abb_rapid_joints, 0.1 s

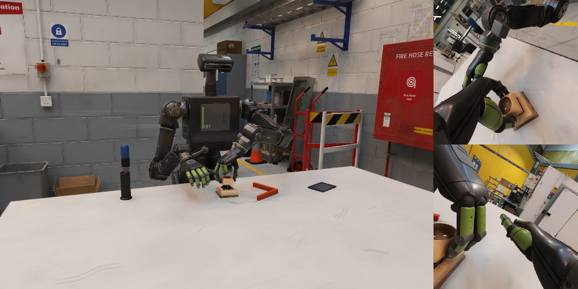R joints 6 16 -4 121 13 -59 18, 522 -200 55, 46 19 -86, 88 -4 46, 0, tips 65 96 80, 23 81 105, 5 84 111, -14 79 106, -31 68 91. L joints 68 11 -68 80 85 -71 -38, 472 -83 68, 5 1 -100, 12 99 1, 46, tips 15 -16 124, 24 -78 125, 7 -77 125, -10 -42 58, -21 -41 53. Torso joints 324. Base. Camera 1666 -576 468, -92 34 -19, 35 94 1
T_ROB_R: MoveAbsJ [6.3,15.5,-4.1,121.2,12.9,-59.4,17.8], vmax, fine, tool0;
T_ROB_R: g_MoveTo 0.0;
T_ROB_R: Set_thumb [64.7,95.6,79.6];
T_ROB_R: Set_index [23.3,80.7,105.1];
T_ROB_R: Set_middle [5.3,84.3,110.7];
T_ROB_R: Set_ring [-13.5,78.8,106.0];
T_ROB_R: Set_little [-31.5,68.4,91.2];
T_ROB_L: MoveAbsJ [68.3,11.3,-68.0,79.5,84.9,-71.0,-37.8], vmax, fine, tool0;
T_ROB_L: g_MoveTo 46.3;
T_ROB_L: Set_thumb [15.2,-16.0,124.4];
T_ROB_L: Set_index [23.7,-77.8,125.2];
T_ROB_L: Set_middle [6.7,-76.8,125.3];
T_ROB_L: Set_ring [-9.8,-42.3,58.0];
T_ROB_L: Set_little [-21.2,-40.6,52.9];
Set_torso [324.1];
Set_base [0.0,0.0,0.0];

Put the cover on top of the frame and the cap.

T_ROB_R: Set_thumb [64.7,95.6,79.5];
T_ROB_R: Set_index [23.6,81.1,105.1];
T_ROB_R: Set_middle [5.3,84.4,110.8];
T_ROB_R: Set_ring [-13.5,78.6,105.9];
T_ROB_R: Set_little [-31.5,68.4,91.3];
T_ROB_L: MoveAbsJ [68.1,11.4,-68.2,79.9,84.2,-70.5,-36.7], vmax, fine, tool0;
T_ROB_L: g_MoveTo 31.4;
T_ROB_L: Set_thumb [15.4,-21.7,123.8];
T_ROB_L: Set_index [23.5,-75.1,124.5];
T_ROB_L: Set_middle [6.5,-73.7,124.9];
T_ROB_L: Set_ring [-10.0,-41.7,58.4];
T_ROB_L: Set_little [-20.9,-40.6,53.0];
